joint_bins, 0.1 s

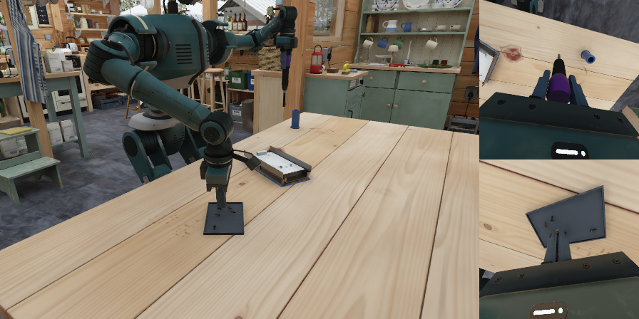R joints 83 51 -111 71 -74 66 -13, 500 -349 43, -9 16 -98, 47 -86 -18, 2. L joints 113 94 -89 125 -77 111 -148, 291 405 315, 0 0 -100, 1 100 0, 35. Torso joints 396. Base. Camera 939 -918 436, -52 77 -36, 83 56 0

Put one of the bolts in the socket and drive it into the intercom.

122 128 136 123 142 136 101 0 128 128 128 128 128 128 128 0 128 128 128 128
